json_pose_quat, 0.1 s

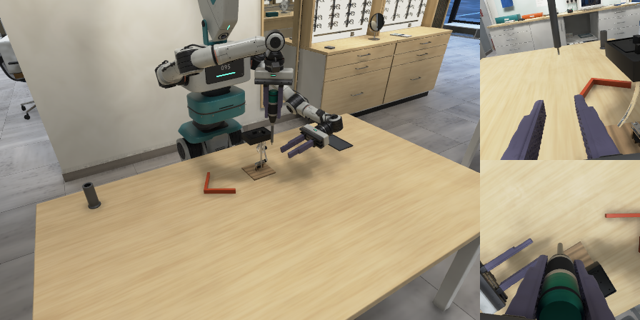R 529 -33 327, 1 0 -100, -71 -71 0, 34. L 545 34 151, -8 -97 -24, -100 8 0, 40. Base. Camera 1342 -708 784, -71 46 -53, 56 83 -3
{"right": {"position": [0.529, -0.033, 0.327], "rotation": [0.001, 0.924, -0.382, 0.004], "gripper": 0.034}, "left": {"position": [0.545, 0.034, 0.151], "rotation": [0.452, 0.534, -0.578, 0.419], "gripper": 0.040}, "base": [0.000, 0.000, 0.000]}

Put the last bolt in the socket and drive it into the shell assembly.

{"right": {"position": [0.493, -0.039, 0.354], "rotation": [0.001, 0.962, -0.274, -0.001], "gripper": 0.024}, "left": {"position": [0.520, 0.074, 0.158], "rotation": [0.457, 0.529, -0.576, 0.423], "gripper": 0.057}}
